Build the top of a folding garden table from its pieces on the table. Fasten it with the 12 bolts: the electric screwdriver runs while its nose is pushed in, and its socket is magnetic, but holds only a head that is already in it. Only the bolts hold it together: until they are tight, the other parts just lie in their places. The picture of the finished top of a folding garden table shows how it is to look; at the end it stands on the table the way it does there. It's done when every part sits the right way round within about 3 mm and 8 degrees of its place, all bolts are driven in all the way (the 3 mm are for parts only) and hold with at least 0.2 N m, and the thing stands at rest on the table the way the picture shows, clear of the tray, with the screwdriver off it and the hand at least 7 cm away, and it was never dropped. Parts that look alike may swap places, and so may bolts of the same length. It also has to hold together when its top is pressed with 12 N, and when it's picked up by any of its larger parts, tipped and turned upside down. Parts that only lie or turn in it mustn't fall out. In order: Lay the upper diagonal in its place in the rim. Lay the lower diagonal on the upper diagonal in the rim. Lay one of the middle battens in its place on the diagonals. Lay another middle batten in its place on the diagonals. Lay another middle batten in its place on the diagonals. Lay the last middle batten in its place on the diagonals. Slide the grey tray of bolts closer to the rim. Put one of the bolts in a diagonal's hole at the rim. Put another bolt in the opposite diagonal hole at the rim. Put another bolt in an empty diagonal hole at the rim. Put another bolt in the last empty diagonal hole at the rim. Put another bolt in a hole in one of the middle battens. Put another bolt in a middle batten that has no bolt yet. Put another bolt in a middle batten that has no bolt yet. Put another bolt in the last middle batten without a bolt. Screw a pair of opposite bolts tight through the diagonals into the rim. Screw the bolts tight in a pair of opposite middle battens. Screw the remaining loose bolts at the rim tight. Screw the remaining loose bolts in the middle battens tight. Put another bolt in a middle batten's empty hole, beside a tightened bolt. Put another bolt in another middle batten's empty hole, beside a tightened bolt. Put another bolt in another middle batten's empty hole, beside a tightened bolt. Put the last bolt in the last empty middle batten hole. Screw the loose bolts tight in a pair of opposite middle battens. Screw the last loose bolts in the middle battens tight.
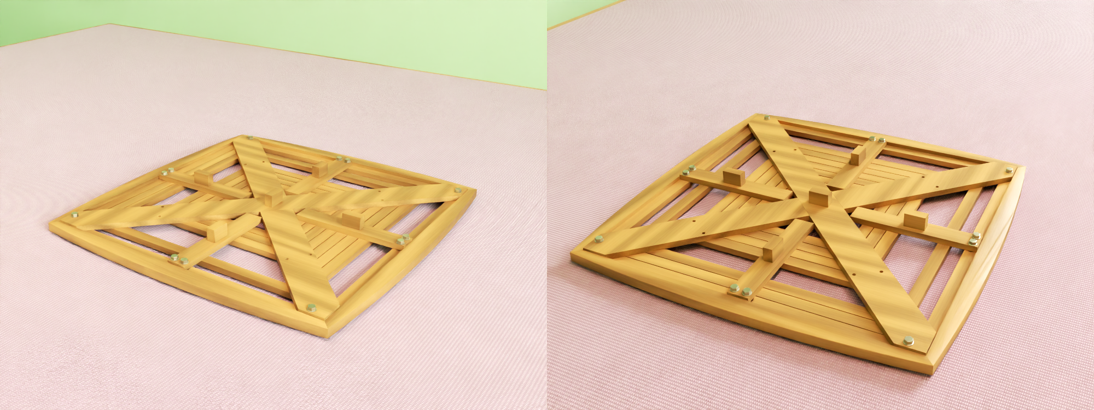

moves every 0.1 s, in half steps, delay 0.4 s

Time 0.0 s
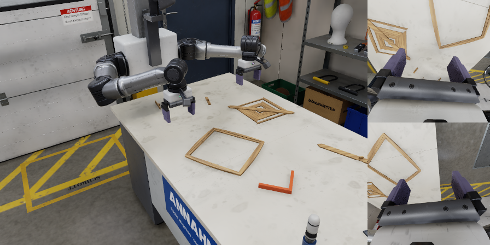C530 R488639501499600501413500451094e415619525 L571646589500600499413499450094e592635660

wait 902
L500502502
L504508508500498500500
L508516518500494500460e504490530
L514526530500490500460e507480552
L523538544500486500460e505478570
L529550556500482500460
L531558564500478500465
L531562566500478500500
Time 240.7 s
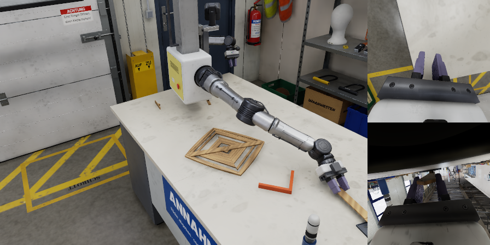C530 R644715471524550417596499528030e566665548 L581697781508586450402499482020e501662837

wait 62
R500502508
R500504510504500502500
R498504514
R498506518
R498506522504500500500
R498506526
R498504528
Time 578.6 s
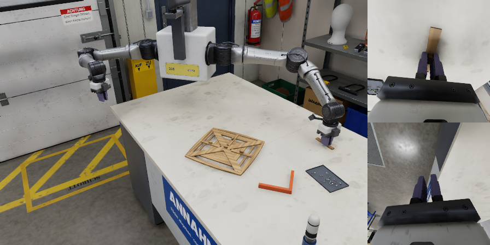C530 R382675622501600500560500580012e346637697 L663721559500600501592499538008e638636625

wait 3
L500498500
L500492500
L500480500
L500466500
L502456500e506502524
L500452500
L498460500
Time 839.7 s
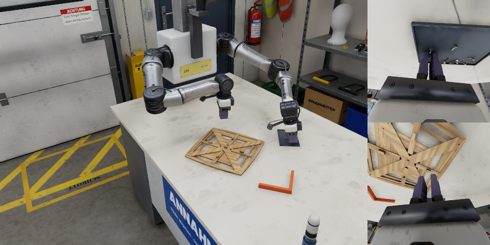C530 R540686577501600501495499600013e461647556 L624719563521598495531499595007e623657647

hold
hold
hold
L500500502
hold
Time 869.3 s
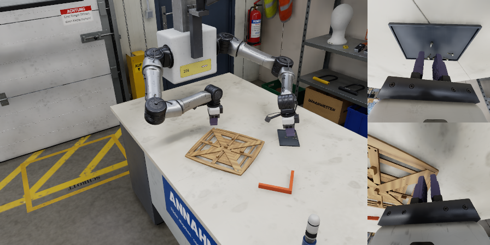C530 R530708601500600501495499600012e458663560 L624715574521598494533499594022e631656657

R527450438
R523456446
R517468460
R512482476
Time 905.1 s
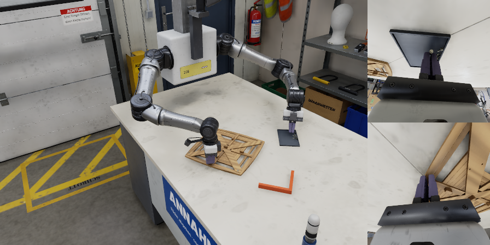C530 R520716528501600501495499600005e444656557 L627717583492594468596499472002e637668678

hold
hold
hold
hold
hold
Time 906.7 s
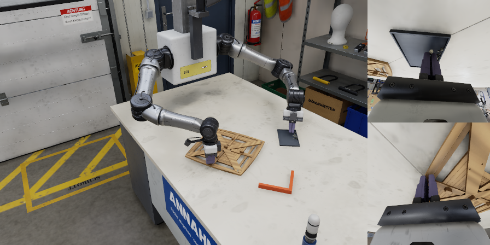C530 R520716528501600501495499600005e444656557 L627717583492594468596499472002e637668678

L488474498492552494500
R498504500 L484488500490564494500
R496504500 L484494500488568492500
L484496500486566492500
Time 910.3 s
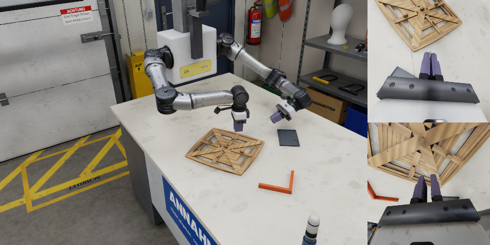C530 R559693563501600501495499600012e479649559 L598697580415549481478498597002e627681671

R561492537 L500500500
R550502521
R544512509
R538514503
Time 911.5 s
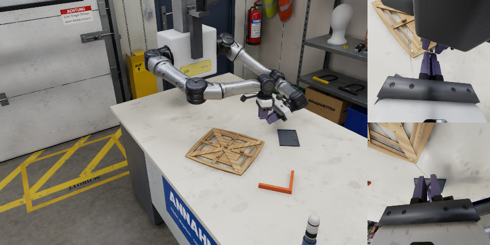C530 R590691580501600501495499600012e508647573 L595697580415549482478499598002e626682670

hold
hold
hold
hold
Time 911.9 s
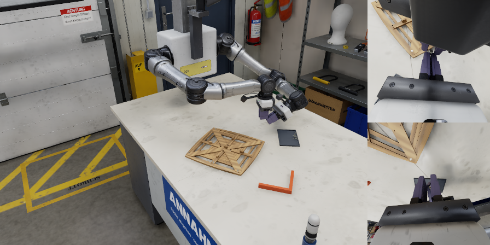C530 R590691580501600501495499600012e508647573 L595697580415549482478499598002e626682670

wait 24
R500500500500500500488
hold
hold
hold
hold
L500500500
hold
hold
L500500500500500500515
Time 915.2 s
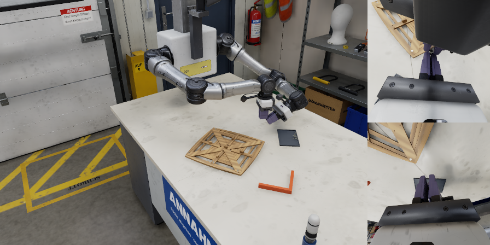C530 R590691580501600501495499600006e508647573 L595697580415549482478499598002e626682670

L500500500500500500510
hold
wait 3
R498498500 L502500502
R496494500 L506504502
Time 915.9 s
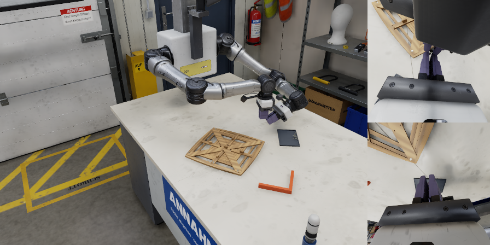C530 R590691580501600501495499600006e508647573 L595697579415549482478499598009e626682670

R492492496 L514506504
R484492486 L528508506
R476496472 L546508509
R467510452 L564502515500500498500
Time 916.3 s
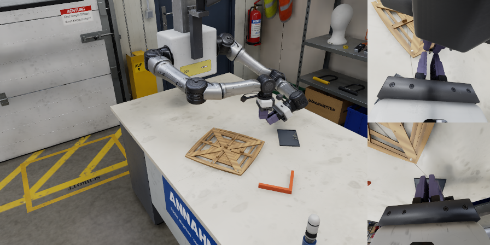C530 R590691580501600501495499600006e507647573 L595697580415549482478499598012e626682670

R461524435 L574496519502500492500
R459532425 L576490519506500478500e528458506
R459534421 L572488517509500464500
R459534421 L568482515513500446500
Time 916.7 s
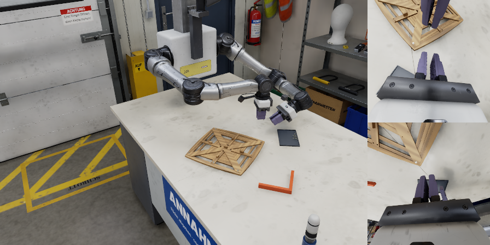C530 R585690576501600501495499600006e504646570 L603699581415549482478499598012e627681671

R459536423 L564480515515500436500
R459538421 L562478515517500434500
R463538429 L556480515515500440500
R473540446 L542482511511500456500
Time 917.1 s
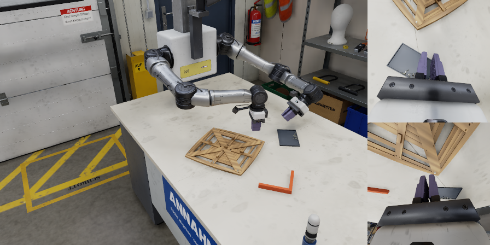C530 R576697559501600501495499600006e495649566 L619697585427566484478499598012e632673673

R482542468 L526490508508500472500
R492540486 L512496504504500486500
R496532496
R500522500
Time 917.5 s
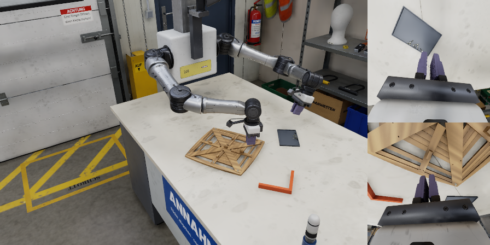C530 R568705543501600501495499600006e488652563 L632692588465594493477499597012e638661673

R500512500
hold
hold
hold
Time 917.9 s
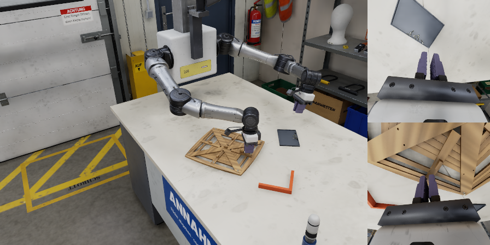C530 R566714540501600501495499600006e488656564 L634692589474597495477498597012e638658673

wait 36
R502506500
R502508500
R500506502
R500504502
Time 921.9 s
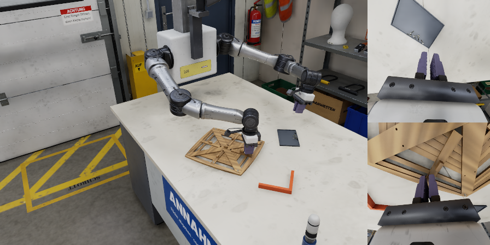C530 R566714540501600501495499600006e488656564 L634692589474596495477499597012e638659673

hold
R498502500
R498504500
hold
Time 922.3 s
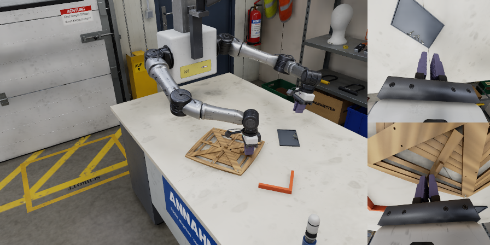C530 R566715540501600501495499600006e488657564 L634692589474596495477499597012e638659673

R500504500
hold
R502502500
hold
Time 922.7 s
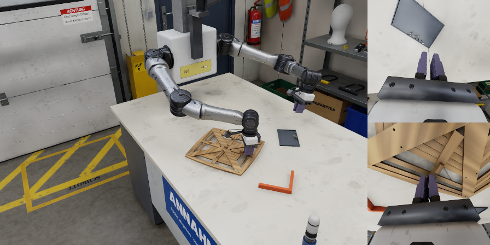C530 R566716540501600501495499600006e488657565 L634692589474596495477499597012e638659673

R500500500
hold
hold
hold
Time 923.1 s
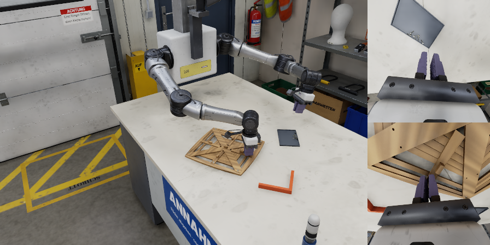C530 R566717540501600501495499600006e488657565 L634692589474596495477499597012e638659673

hold
hold
hold
hold
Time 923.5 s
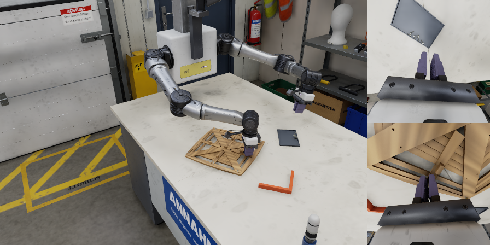C530 R566717540501600501495499600006e488657565 L634692589474596495477499597012e638659673

hold
hold
hold
hold
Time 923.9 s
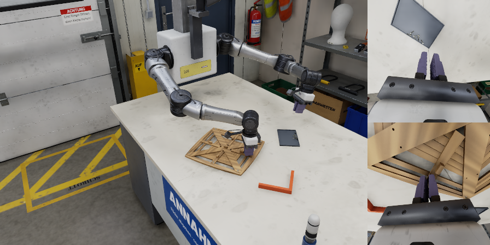C530 R566717540501600501495499600006e488657565 L634692589474596495477499597012e638659673

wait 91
R500502500 L500506496498506496500
R500504500 L502512492496514490488
R500508500 L504524484494526482500
R502508500 L506534478492536472500
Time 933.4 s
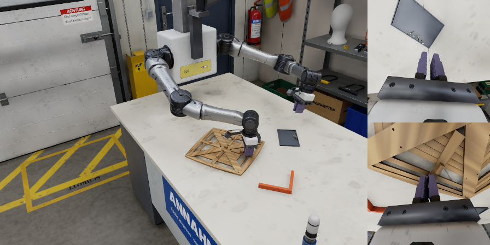C530 R566717540501600501495499600006e488657565 L634692589474596495477499597012e638659673

L504544472490546466500
R500504498 L504548470491552462500e492502482
L506548470495552460500
R498504500 L508544472497548462500
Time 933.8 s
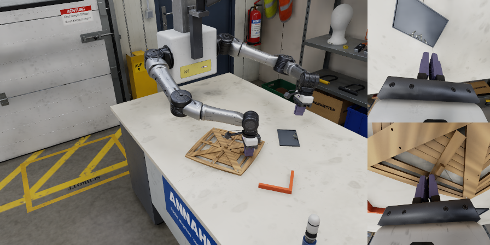C530 R566718540501600501495499600006e489658565 L635696586483598495492504600001e638659671

L506546476500540468500
R498504502 L504544484502528476500
R500504502 L502540492502516488500
L500532498500506496500
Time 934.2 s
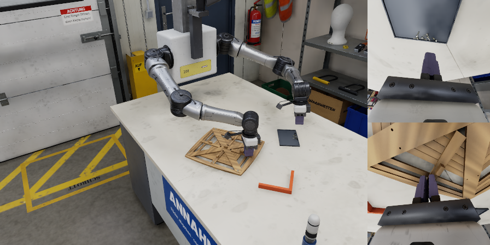C530 R566718540501600501495499600006e489658565 L636706580509599491532506595000e636660668

R502504502500500500500 L500526502500502498500
L500520500
L498512500
R500504500500500500514 L496508502
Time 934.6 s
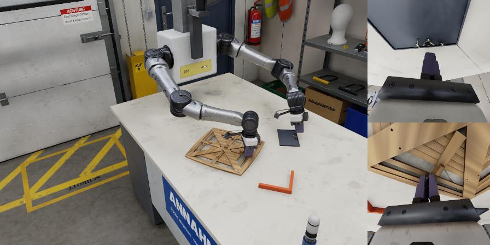C530 R566718540501600501495499600006e488658565 L636715577521597489549499587000e633663664

R500504500500500500506 L492504506
L488502508
L486500508
L484500510
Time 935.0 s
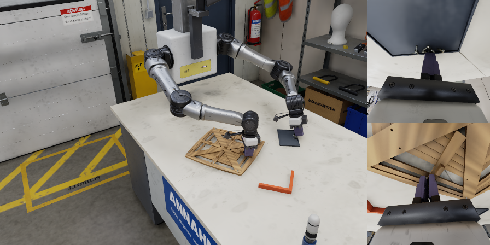C530 R566718540501600501495499600006e488658565 L636719577522597489550499587000e632664664

R500494500 L482500510
R500488500 L480500510
R500474500 L480500510
R496462502 L482500510
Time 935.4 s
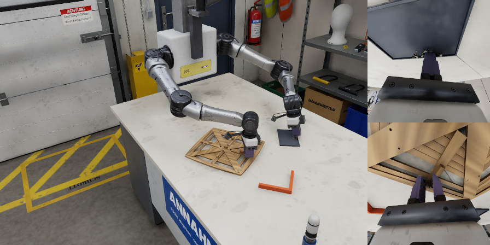C530 R566718540501600501495499600012e488658565 L633720579522597489550499587000e633665666

R488452512 L482500510
R478446528500500500504 L482500510
R467450548 L482500510
R457456563 L484498508
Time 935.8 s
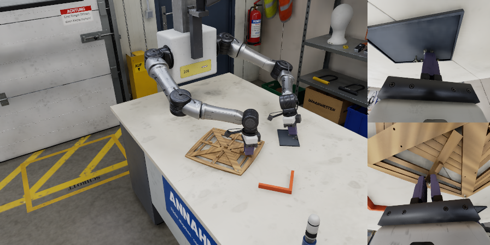C530 R566714541501600501495500600012e488657564 L629719581522597489550499587000e633666667

R451458571 L492492504500498500500
R451458573502500500497 L502488500500494500500
R451458573 L520482488500484500500
R451458571 L534480478500474500500
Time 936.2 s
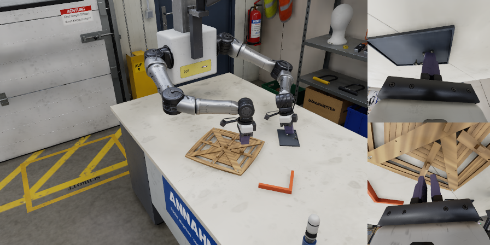C530 R560703548501600500495500600012e480652560 L625719583522597489550499587000e634666669

R453460567 L544480469500466500500
R457464563500500502500 L548482467500462500500
R469474548 L540488473500470500500
R480484530 L526494486500482500500
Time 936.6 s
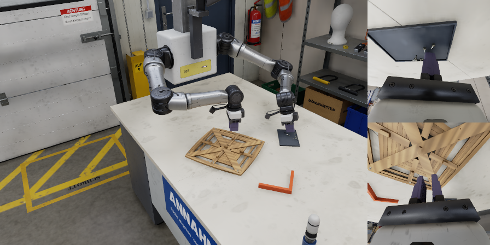C530 R548693566502600500495500600016e466648556 L629716581523597491539499592000e633665666

R490494514 L512496494500490498500
hold
R500500500 L500500500500500500500
hold
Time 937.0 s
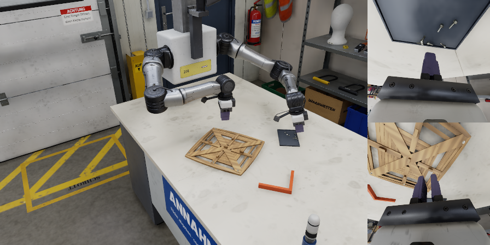C530 R541687576501600500495500600013e462646556 L636713575524597496519499598000e631663660

hold
hold
hold
hold
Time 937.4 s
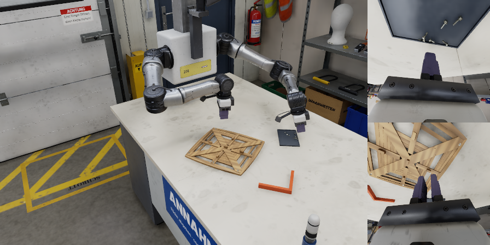C530 R541686577501600500495500600013e461646555 L637713575524597497516499599000e630663659

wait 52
L500502500
L500506500500496500500
L500510502500490500500
L500514502500484500500
L500520502500482500500
L500522504500484500500
L500520504500486500500
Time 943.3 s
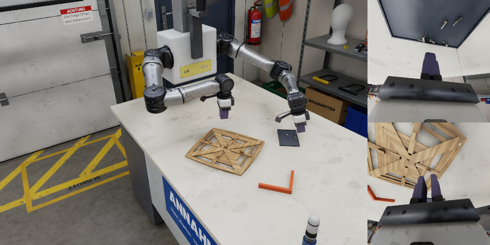C530 R541686577501600500495500600013e461646555 L637713575525597497515499599000e630663659

L498514502
L496508500
L492504500
L486502500
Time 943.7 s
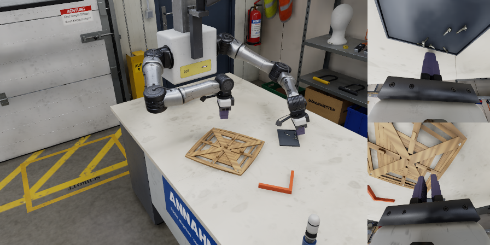C530 R541686577501600500495500600013e461646555 L638717576525597500503499600000e628665658

L482500498
L480500498
L480500500
L478500500
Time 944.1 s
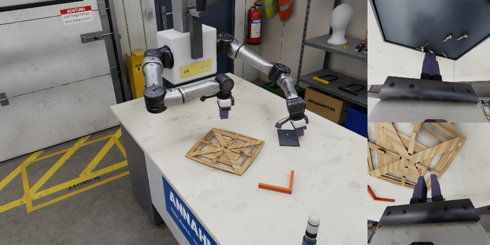C530 R541686577501600500495500600013e461646555 L637720576525597501500499600000e628667658

L478500500
L478500498e500498498
L478502498
L480500500
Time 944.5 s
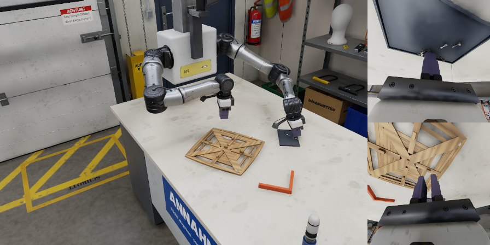C530 R541686577501600500495500600013e461646555 L632720576525597501500499600000e627667658

L480500500
L478500500
L480500500
L482498500
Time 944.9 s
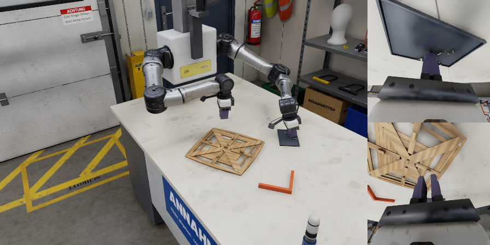C530 R541686577501600500495500600013e461646555 L628720576525597501500499600000e627667657

L486492500
L494488500500504500522
L508486504500514502500
L520484508500526502500
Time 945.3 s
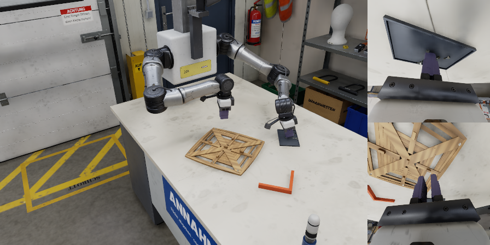C530 R541686577501600500495500600013e461646555 L623720576525597501500499600000e626668657

L526486510500536504500
L528490512500542504500
L522494510500534502500
L514496508500520502500
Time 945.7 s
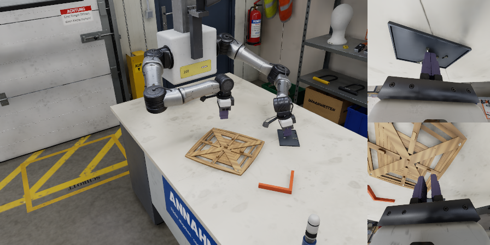C530 R541686577501600500495500600013e461646555 L622717577524597499507499600008e628667659

L506500504500510502500
hold
hold
hold
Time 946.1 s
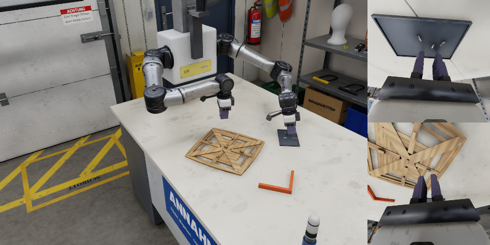C530 R541686577501600500495500600013e461646555 L627715579521597494532499595022e632665663

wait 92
L500502500500500500487
L498508500
L498516500502502500500
L498520498
L500520498
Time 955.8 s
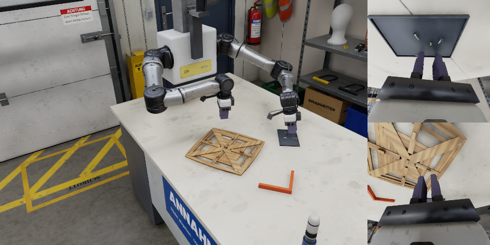C530 R541686577501600500495500600013e461646555 L628715579520598493536499593022e632665664

L500516500
L500512502
L500508500
L500504500
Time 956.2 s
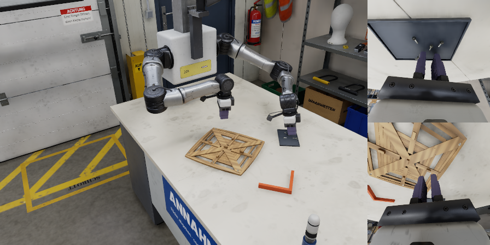C530 R541686577501600500495500600013e461646555 L628718579520598494537498593011e631666664

L500502500
L500502500500500500492
hold
hold
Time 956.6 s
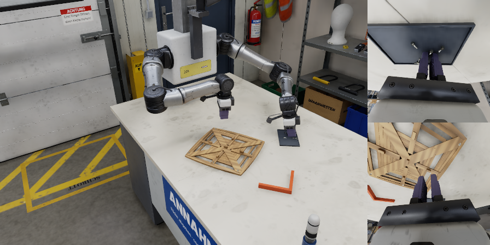C530 R541686577501600500495500600013e461646555 L628721579520598494537498593008e631667664

hold
hold
hold
hold
hold
